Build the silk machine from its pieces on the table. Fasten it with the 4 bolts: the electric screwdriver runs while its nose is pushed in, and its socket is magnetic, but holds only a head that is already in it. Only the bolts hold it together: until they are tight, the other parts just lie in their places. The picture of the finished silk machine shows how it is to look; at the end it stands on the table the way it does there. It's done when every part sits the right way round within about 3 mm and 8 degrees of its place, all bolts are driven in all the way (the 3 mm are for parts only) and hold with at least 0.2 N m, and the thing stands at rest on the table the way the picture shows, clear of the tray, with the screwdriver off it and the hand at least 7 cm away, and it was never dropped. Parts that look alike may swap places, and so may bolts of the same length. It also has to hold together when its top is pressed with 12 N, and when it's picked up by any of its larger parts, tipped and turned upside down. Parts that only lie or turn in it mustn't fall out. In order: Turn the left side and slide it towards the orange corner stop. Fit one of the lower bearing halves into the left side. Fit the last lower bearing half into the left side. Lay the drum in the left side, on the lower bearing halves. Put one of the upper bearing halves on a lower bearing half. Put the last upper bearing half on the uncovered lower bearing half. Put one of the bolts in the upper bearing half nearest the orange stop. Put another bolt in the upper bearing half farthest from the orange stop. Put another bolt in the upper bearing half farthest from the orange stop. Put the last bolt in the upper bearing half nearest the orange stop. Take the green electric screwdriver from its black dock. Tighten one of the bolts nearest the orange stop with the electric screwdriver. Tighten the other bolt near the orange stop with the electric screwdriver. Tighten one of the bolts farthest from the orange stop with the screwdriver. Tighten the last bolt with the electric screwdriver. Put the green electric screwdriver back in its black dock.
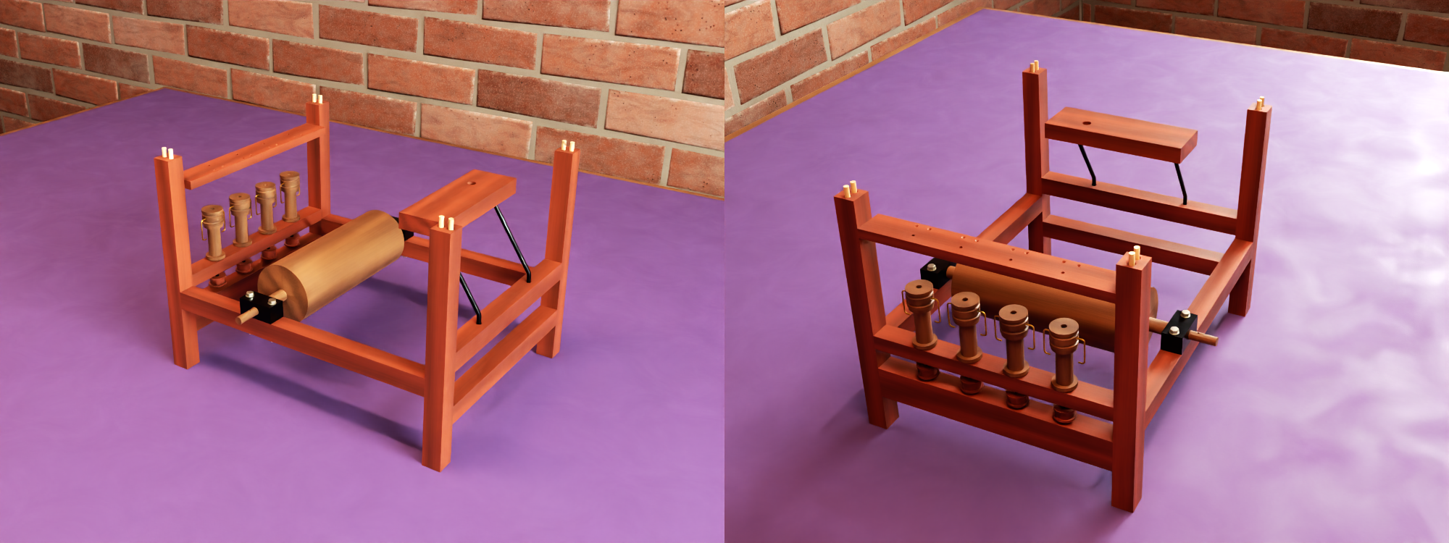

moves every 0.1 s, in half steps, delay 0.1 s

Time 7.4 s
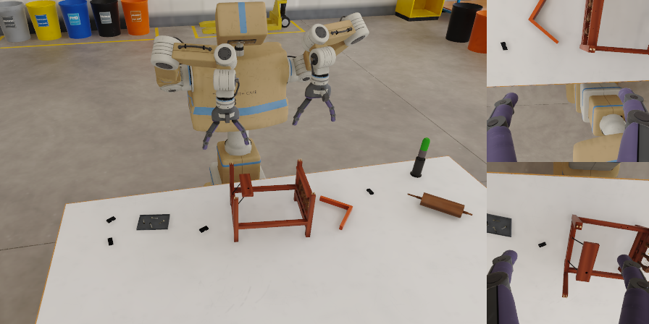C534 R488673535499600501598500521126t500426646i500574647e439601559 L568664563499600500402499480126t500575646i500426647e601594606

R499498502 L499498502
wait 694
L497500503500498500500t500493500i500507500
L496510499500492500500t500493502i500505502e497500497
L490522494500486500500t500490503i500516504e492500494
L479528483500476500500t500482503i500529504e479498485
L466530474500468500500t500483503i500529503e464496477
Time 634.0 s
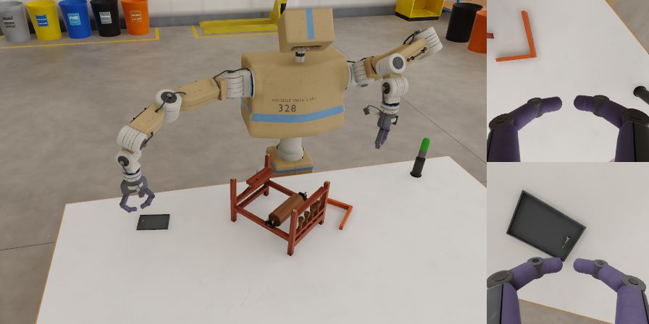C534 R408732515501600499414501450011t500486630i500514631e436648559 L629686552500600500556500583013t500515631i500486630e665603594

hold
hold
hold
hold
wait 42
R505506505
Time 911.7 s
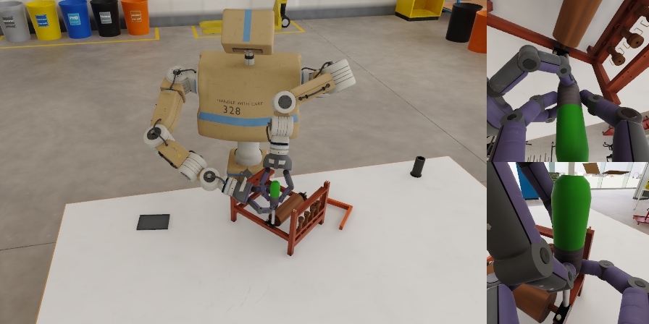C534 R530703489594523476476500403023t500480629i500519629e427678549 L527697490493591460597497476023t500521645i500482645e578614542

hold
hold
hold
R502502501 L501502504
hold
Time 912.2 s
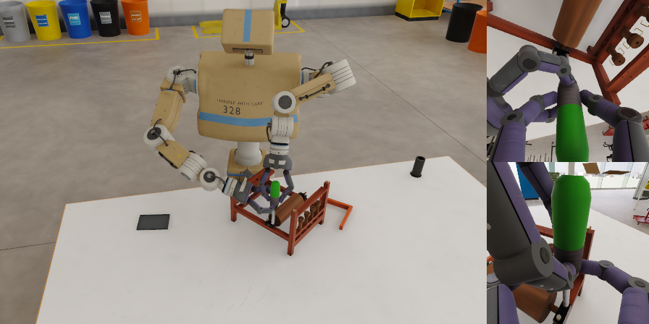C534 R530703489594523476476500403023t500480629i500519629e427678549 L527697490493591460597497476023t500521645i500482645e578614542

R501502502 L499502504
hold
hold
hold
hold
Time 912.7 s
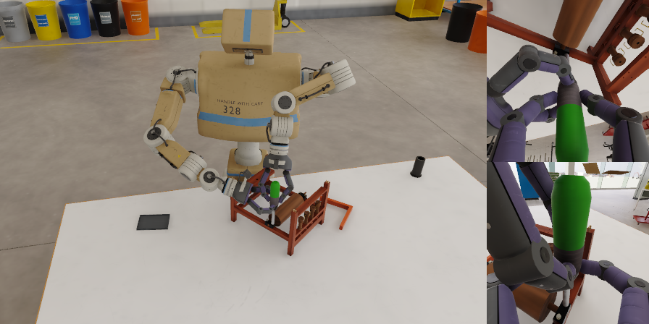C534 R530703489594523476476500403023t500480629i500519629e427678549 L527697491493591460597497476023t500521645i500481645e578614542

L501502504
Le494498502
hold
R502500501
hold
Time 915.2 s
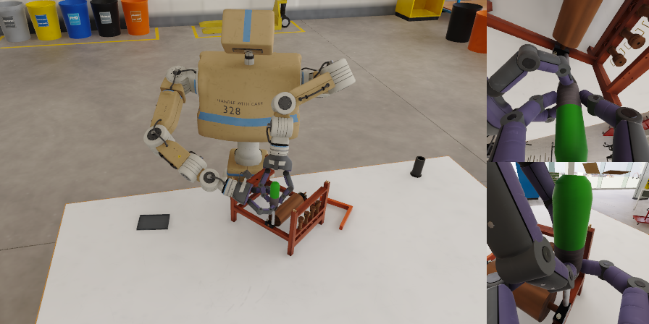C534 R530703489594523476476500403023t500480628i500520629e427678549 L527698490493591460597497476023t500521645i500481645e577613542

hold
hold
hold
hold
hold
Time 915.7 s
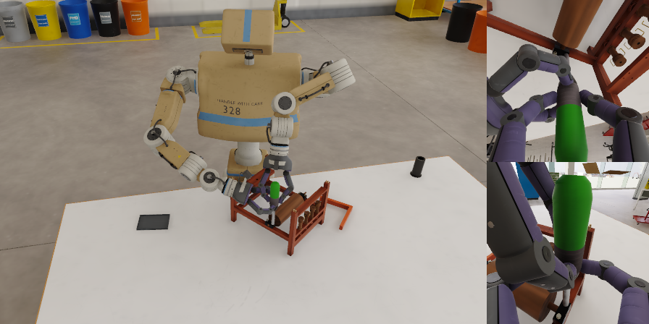C534 R530703489594523476476500403023t500480628i500520629e427678549 L527698490493591460597497476023t500521645i500481645e577613542

hold
hold
Rt500513494
hold
hold
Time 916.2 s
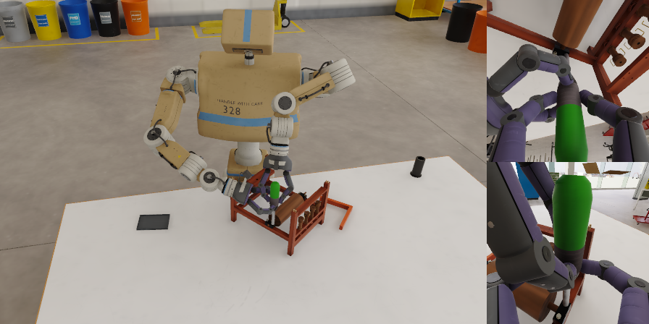C534 R530703489594523476476500403023t500480628i500520629e427678549 L527698490493591460597497476023t500521645i500481645e577613542

R503500503
R503496503e503490495 L501496504
R503494503 L501492504
R501494502i500479489 L499492504
R501494502
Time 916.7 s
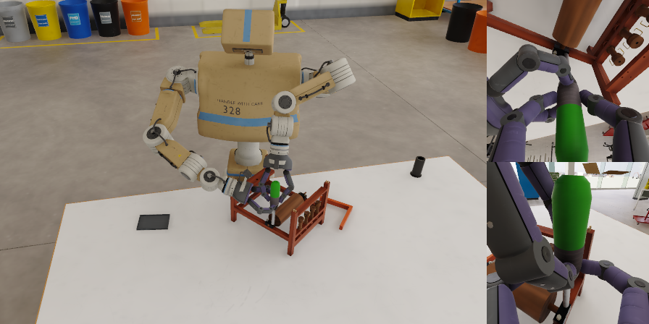C534 R530703489594523476476500403023t500480629i500520629e427677548 L528697490493592460597497476023t500521645i500481645e578613543

hold
hold
R503498503 L501498504
R503502503i500479488 L501502504
R502504501 L499504504
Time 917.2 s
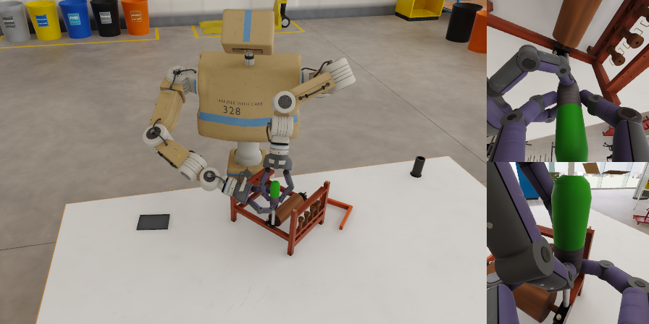C534 R530703489594523476476500403023t500480629i500520629e426677548 L527697490493591460597497476023t500521645i500481645e577613543

R502504501 L499504504
R502504501
L501502504
Rt500513495 L499502504
R501502502
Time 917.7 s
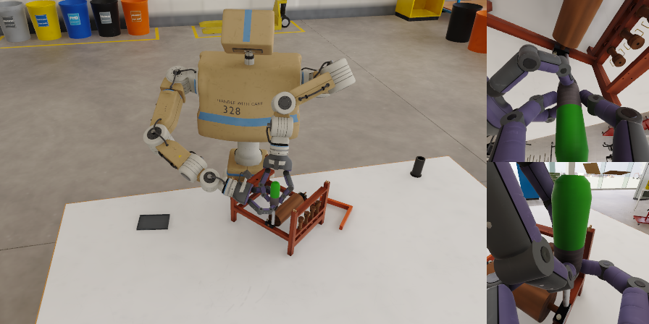C534 R530703489594523477476500403023t500480629i500519629e427677548 L527698491493591460597497476023t500521645i500481645e577613542

hold
hold
hold
hold
hold
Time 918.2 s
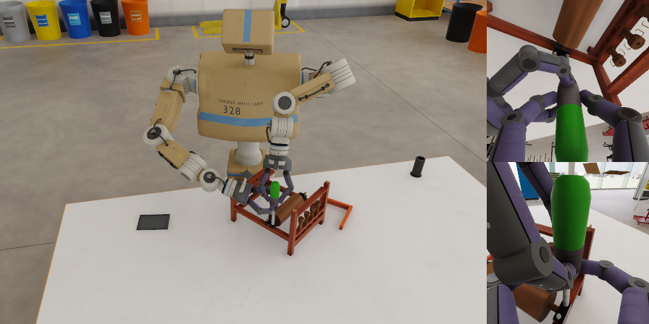C534 R530703489594523477476500403023t500480629i500519629e427677549 L527698491493591460597497476023t500521645i500481645e577613542

hold
hold
hold
hold
hold
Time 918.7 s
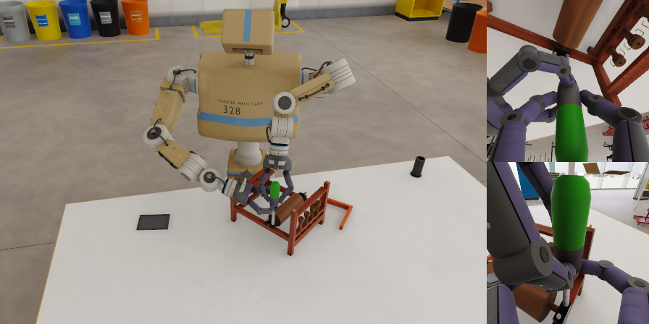C534 R530703489594523477476500403023t500480629i500519629e427677549 L527698491493591460597497476023t500521645i500481645e577613542

hold
hold
hold
hold
hold
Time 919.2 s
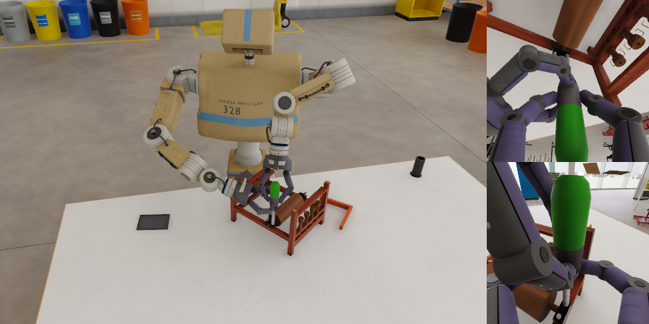C534 R530703489594523477476500403023t500480629i500519629e427677549 L527698491493591460597497476023t500521645i500481645e577613542

hold
hold
hold
R502500501 L501498502
R502496501 L501496502
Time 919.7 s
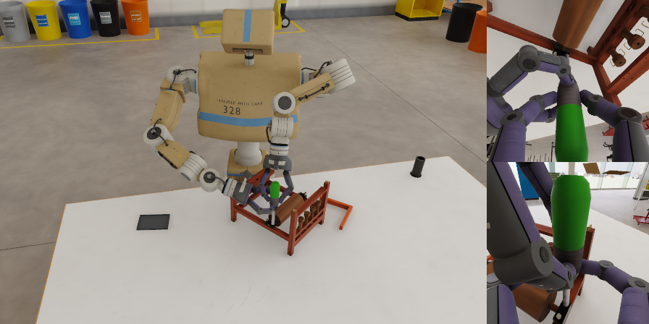C534 R530703489594523477476500403023t500480629i500519629e427677549 L527698491493591460597497475023t500521645i500481645e577613542

R501494502t500507497i500489495 L499494504
R501496502t500499500i500499500 L499494504
Rt500498500i500502500
Rt500496500i500504500
Rt500495500i500506500
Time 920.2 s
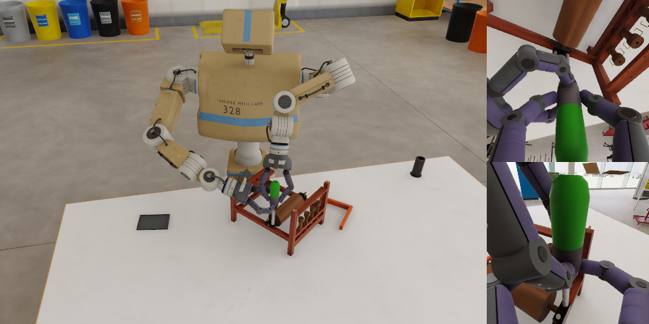C534 R530703489594523476476500403027t500477629i500521629e427677548 L527697491493592460597497475023t500521645i500481645e577613543

Rt500495501i500506501
Rt500497501i500504501
Rt500499501i500502501
hold
Rt500501500
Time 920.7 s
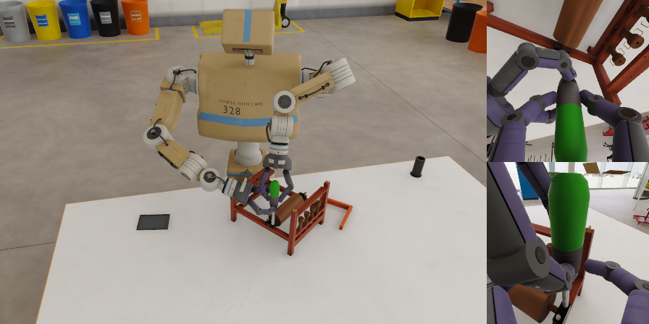C534 R530703489594523476476500403038t500472630i500527630e427677548 L527697491493592460597497475023t500521645i500481645e577613543

Rt500497500i500504501
R497496505
R491492505 L501496502
R483486507i500502500 L501492502
R476480509 L501486502
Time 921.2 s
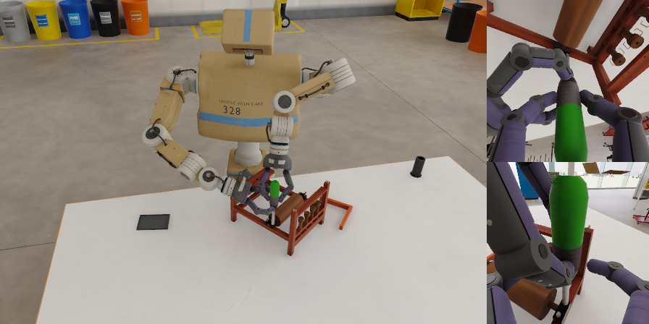C534 R528702489594524476476500403044t500469630i500530631e426677549 L527697491493592460597497475023t500521645i500481645e577613543

R468472511 L499478502
R469470515 L494476508
R469474517 L491480513i500532484
R474482518 L487486514
R478492519 L484492517
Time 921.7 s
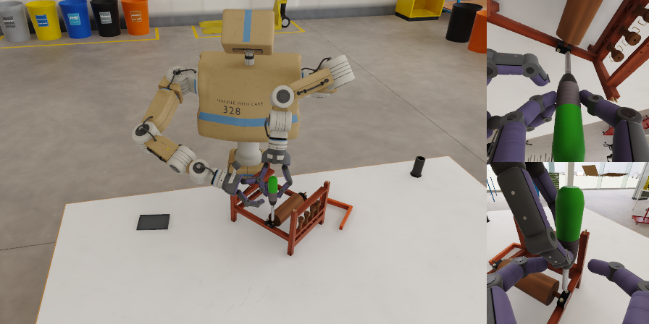C534 R520696492594524476475500403045t500469630i500531631e417676550 L526693492493592460597497475023t500521645i500481646e577611544

R483498515 L486498516
R491498511 L491498513
R496496507 L498496507
L501494504
hold
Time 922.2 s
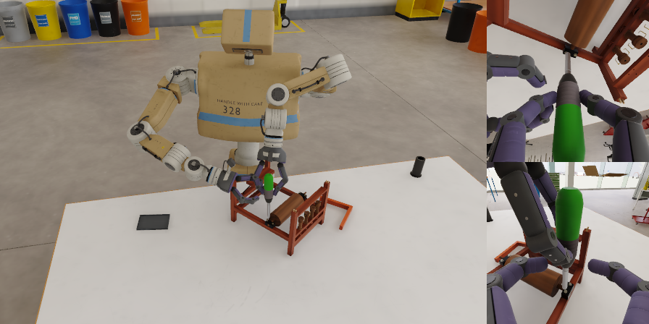C534 R517696495594523476476500403045t500469630i500531631e412676552 L523693494493592460597497475023t500521645i500481646e575610544

hold
hold
hold
hold
hold
hold
hold
hold
hold
hold
hold
hold
hold
hold
hold
hold
hold
hold
hold
hold
hold
hold
hold
hold
hold
hold
hold
hold
hold
hold
hold
hold
hold
hold
hold
hold
hold
hold
hold
hold
hold
Li500533483
hold
hold
hold
hold
hold
hold
hold
hold
hold
hold
hold
hold
hold
hold
hold
Lt500478491
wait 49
R501498502
R501502502 L503500503499500504500
R501506504 L503502503500500506500
R503510503 L503504503499500504500
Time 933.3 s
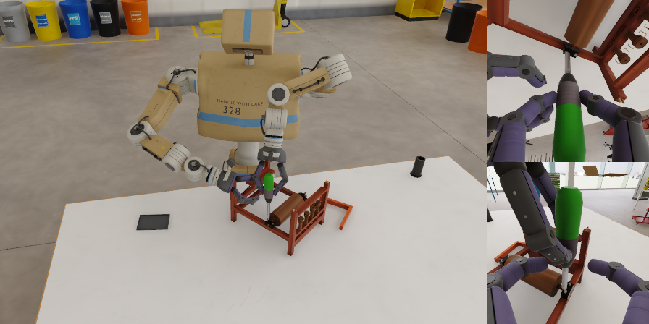C534 R517696495594523477476500403045t500469630i500531631e412676552 L523693494492591460597498476023t500521645i500481646e576610544

R502508501 L501502504
R501504502
hold
hold
hold
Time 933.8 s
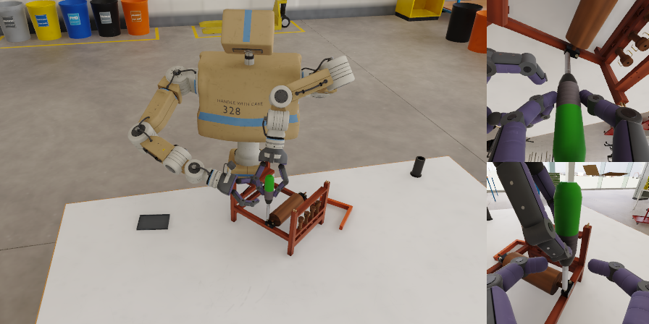C534 R517698495594523476476500403045t500469630i500531631e413677553 L523694494490591460597500476023t500521645i500481646e577611544

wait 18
Li500533482
hold
hold
hold
Li500533483
hold
hold
hold
hold
hold
hold
hold
hold
hold
hold
hold
hold
hold
hold
hold
hold
L502498501499500502500
hold
hold
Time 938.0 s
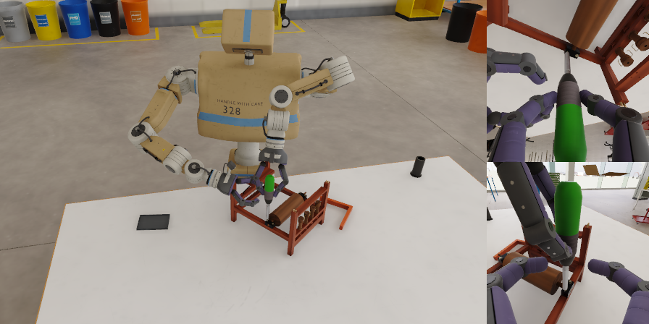C534 R517698495594523476476500403045t500469630i500531631e412677553 L523694494490591460597500476023t500521645i500481645e578611543

hold
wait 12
L501498502
L501500502502502499500
hold
L501496502500500500500
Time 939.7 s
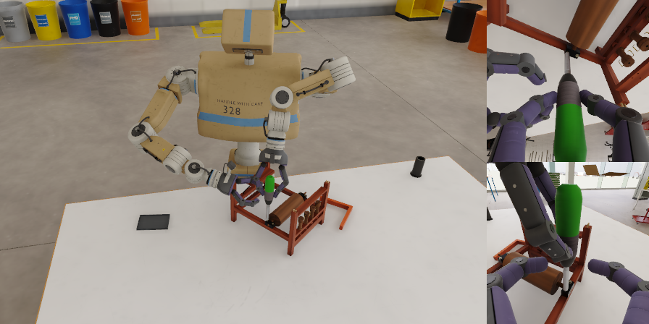C534 R517698495594523476476500403045t500469630i500531631e412677553 L523695494489591460597500475023t500521645i500481645e578612543

L501498502
L501500502
hold
hold
hold
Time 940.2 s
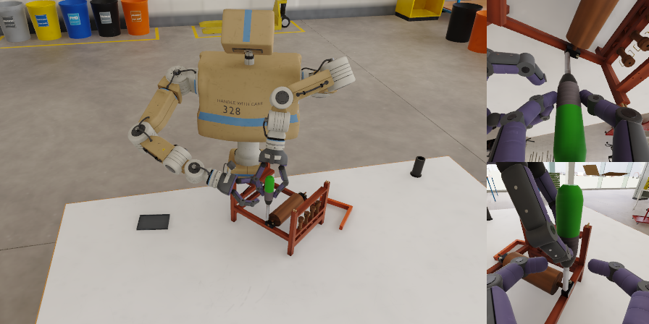C534 R517698495594523476476500403045t500469630i500531631e413677553 L523695494489591460597500475023t500521645i500481645e578612543

hold
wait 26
R507498502
R520502498
R532506495
R536506494
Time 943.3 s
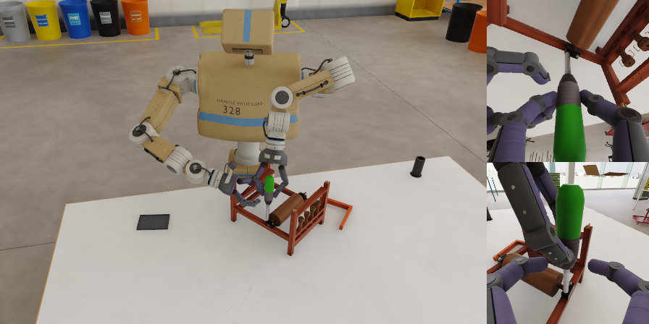C534 R519699494594523477476500403045t500469630i500531631e414677552 L523695494489591460597500475023t500521645i500481645e577612543

R532506495
R520502498
R511500501
hold
hold
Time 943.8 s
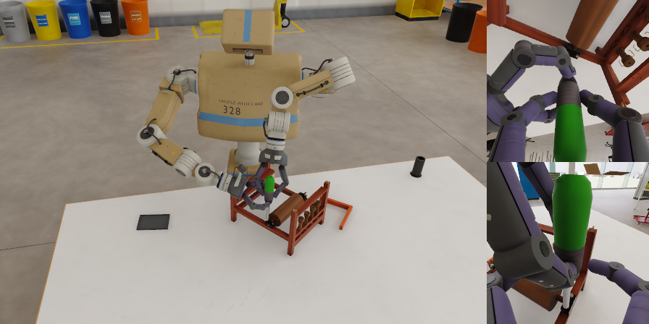C534 R526701493594523477476500403045t500469630i500531631e421678550 L523695494489591460597500475023t500521645i500481645e577612543

Rt500504500i500497500
R501496502t500504499i500497499
Rt500506498i500492497
Rt500508497i500488495
Rt500507498
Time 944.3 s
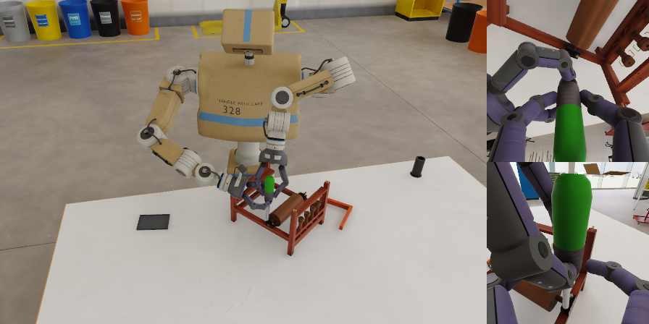C534 R526701493594523476476500403035t500474629i500526629e421678550 L523695494489591460597500475023t500521645i500481645e578612543

Rt500510497i500487495
Rt500507498i500490497 L501500502
Rt500510496i500485494
Rt500510496i500484493
Rt500513495i500481491
Ri500480491
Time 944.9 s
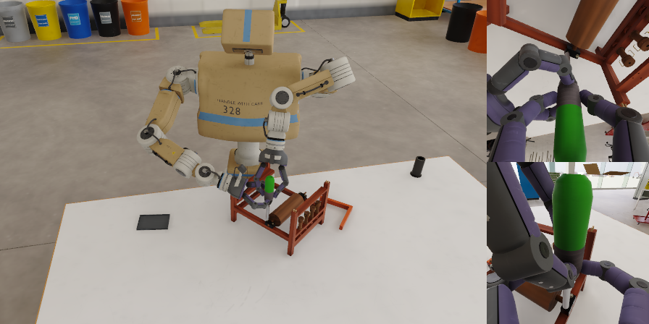C534 R526701493594523477476500403023t500480628i500520628e421678550 L523695494489591460597500475023t500521645i500481645e577612543

Rt500514494
hold
Ri500480490
hold
hold
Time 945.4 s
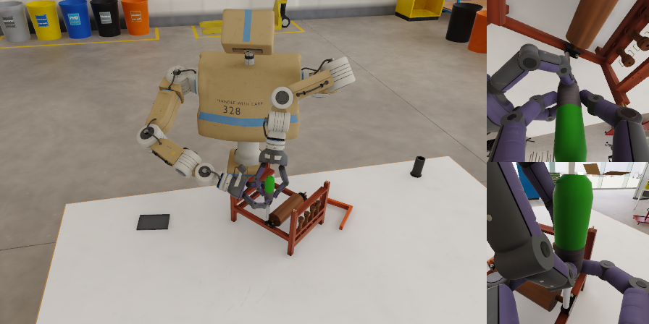C534 R526701493594523477476500403023t500481629i500520629e421678550 L523695494489591460597500475023t500521645i500481645e577612543

hold
hold
hold
hold
hold
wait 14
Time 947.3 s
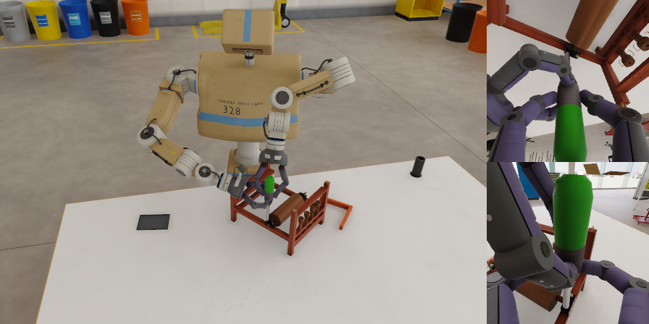C534 R526701493594523477476500403023t500481629i500520629e421678550 L523695494489591460597500475023t500521645i500481645e577612543

hold
hold
hold
hold
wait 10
R501500502 L501502504
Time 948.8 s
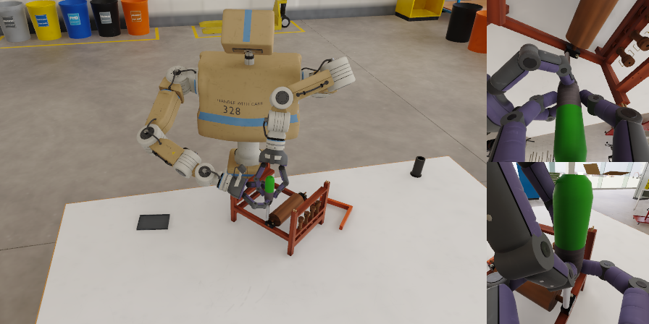C534 R526701493594523477476500403023t500481629i500520629e421678550 L523695494489591460597500475023t500521645i500481645e577612543

R501502502 L501504504
R501502502 L501504504
R501502502 L501504504
R501502502501500502500 L501506504
hold
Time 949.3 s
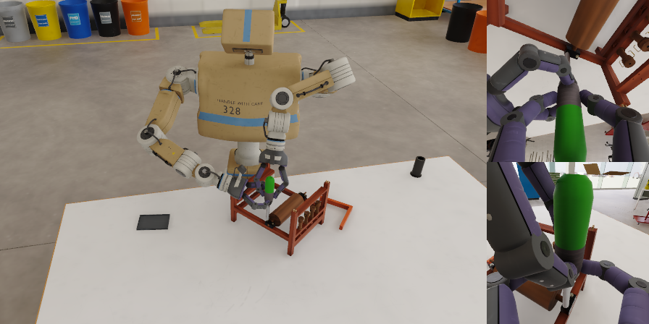C534 R526701493594523477476500403023t500480629i500520629e421679550 L523695494489591460597500475023t500521645i500481645e578612543

R501500502
hold
L499502504
R501500502
L501502504
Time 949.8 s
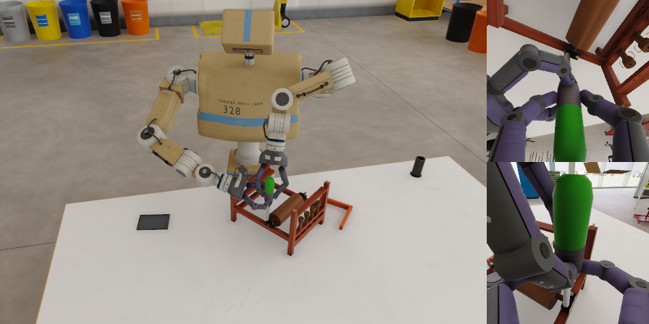C534 R526702493594524477476500403023t500481629i500520629e421678550 L523696494489591460597500475023t500521645i500481645e577613543

hold
hold
hold
L501502504
hold
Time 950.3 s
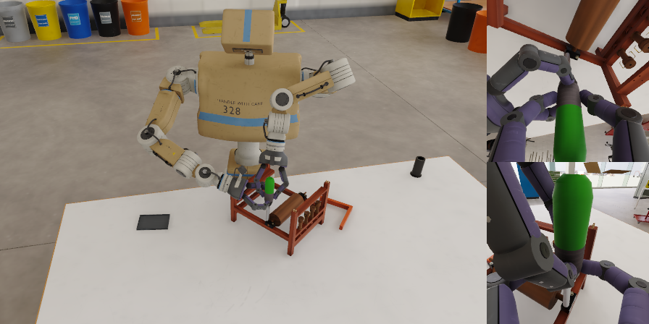C534 R526702493594524477476500403023t500480629i500520629e421678550 L523696494489591460597500475023t500521645i500481645e578613543

hold
L501502502
R501500502
Ri500479489 L501502504
hold
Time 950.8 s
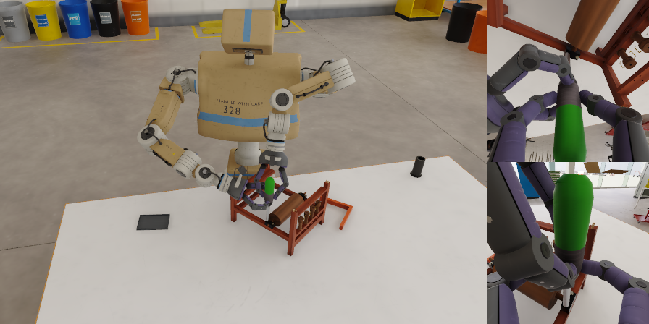C534 R526702493594524477476500403023t500481629i500520629e421679550 L523696494489591460597500475023t500521645i500481645e577613543

L501502504
hold
hold
L501504502
hold
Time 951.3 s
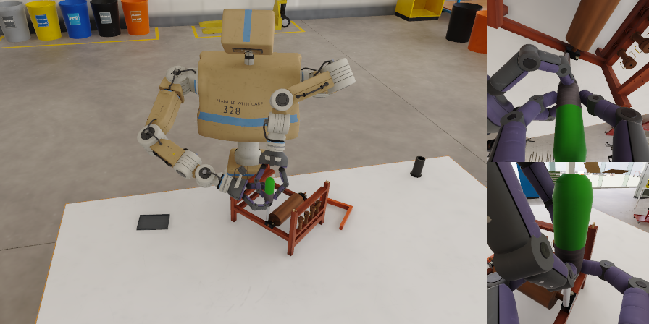C534 R526702493594524477476500403023t500480629i500520629e421679550 L523696494489591460597500475023t500521645i500481645e578613543

L501502504
hold
hold
hold
R501498502
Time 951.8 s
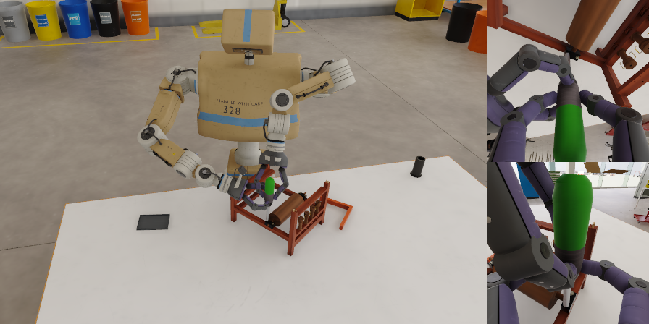C534 R526702493594524477476500403023t500481629i500520629e421679550 L523696494489591460597500475023t500521645i500481645e578613543

hold
R501500502 L501504504
Re501494498
hold
hold
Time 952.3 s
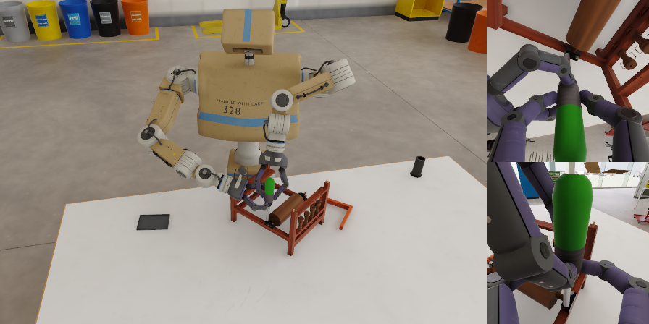C534 R526703493594524477476500403023t500480629i500520629e421678550 L523697494489591460597500475023t500521645i500481645e578613542

hold
hold
R501498502
hold
L499502504
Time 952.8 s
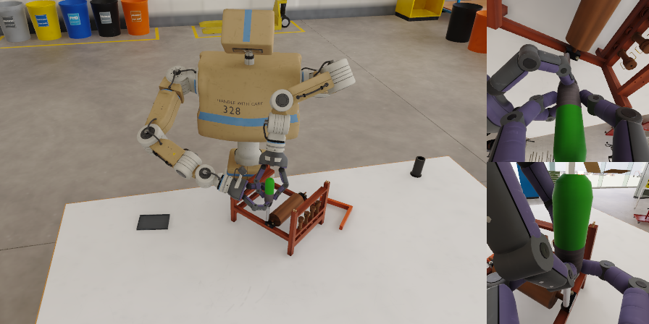C534 R526703493594524477476500403023t500480629i500520629e421678550 L523697494489591460597500475023t500521645i500481645e578613542

hold
R501500502
L501504504
hold
hold
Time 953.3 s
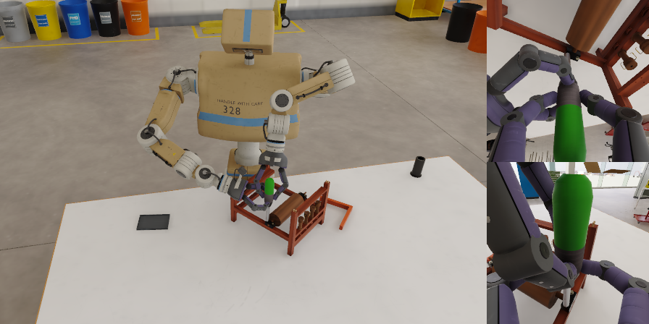C534 R526703493594524477476500403023t500480629i500520629e421678550 L523697494489591460597500475023t500521645i500481645e577613542

hold
hold
hold
R501500502
hold
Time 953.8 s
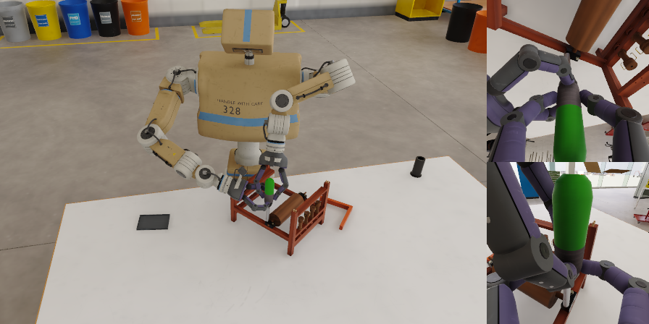C534 R526703493594524477476500403023t500480629i500520629e421678550 L523697494489591460597500475023t500521645i500481645e577613542

L501502504
L501502504
hold
L501502504
hold
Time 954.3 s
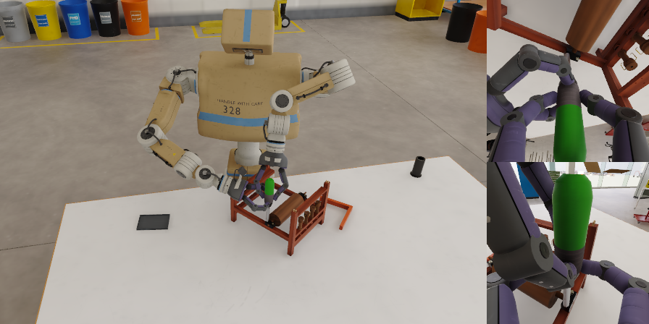C534 R526703493594524477476500403023t500480629i500520629e421678550 L523697494489591460597500475023t500521645i500481645e578614542

hold
hold
L501502504
L501502502
hold
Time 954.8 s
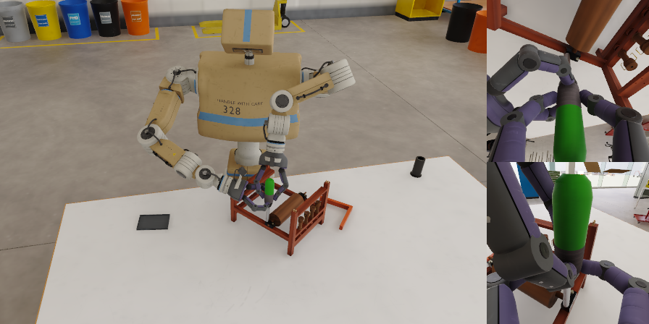C534 R526703493594524477476500403023t500480629i500520629e421678550 L523697494489591460597500475023t500521645i500481645e578614542

hold
hold
Rt500513494
Rt500512495 Li500533482
Ri500478487
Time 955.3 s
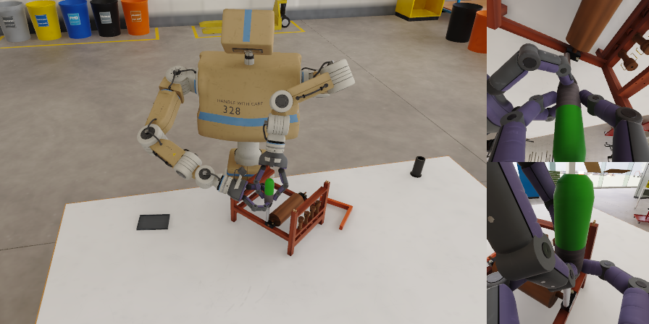C534 R526703493594524477476500403023t500481628i500521630e421678550 L523697494490591460597500476023t500521645i500481646e577614542

Ri500479488
Rt500513493 Li500533483
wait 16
R501496502 L501498502
R501492502 L501496504
R501490502 L501494504
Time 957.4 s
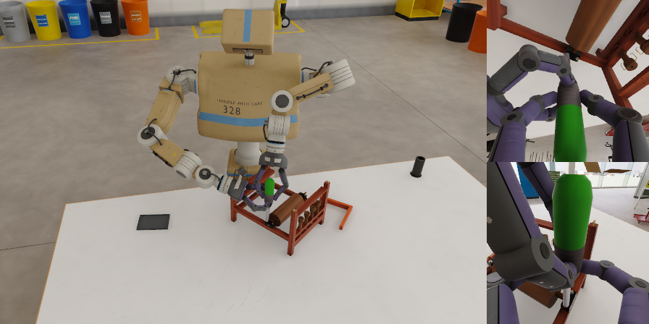C534 R526703493594524477476500403023t500480629i500520629e421678550 L523697494489591460597500475023t500521645i500481645e577614542

R501490502 L501492502
R501490502
hold
R501496504 L499498504i500532483
R501500504 L501502504
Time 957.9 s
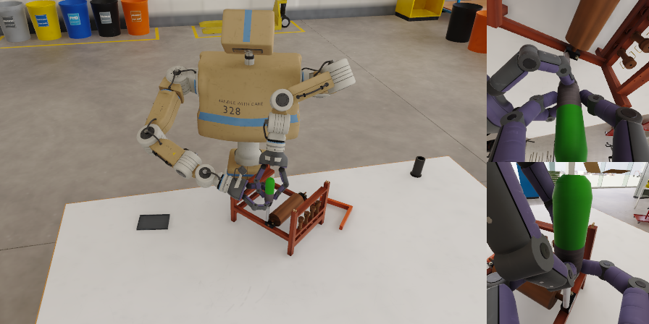C534 R526702493594524477476500403023t500480629i500520629e421678550 L523696494489591460597500475023t500521645i500481645e578613543

R501502502 L501504504
R501502502 L499504502
L499504502
R501502502
hold
